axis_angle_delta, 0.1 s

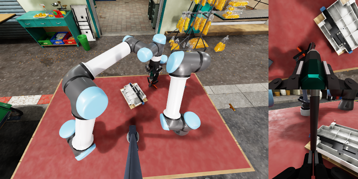R 460 -209 105, -81 48 -35, 51 86 0, 2. L 436 -192 303, -1 -2 -100, 20 98 -2, 33. Camera -89 -5 852, 56 -4 -83, -6 -100 0

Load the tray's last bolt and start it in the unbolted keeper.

right position: 0.0 0.0 0.1; rotation: 0.58 0.80 0.16 0.3; gripper: 0.0
left position: 0.0 0.1 -0.2; rotation: 0.00 0.00 -1.00 9.5; gripper: 0.0
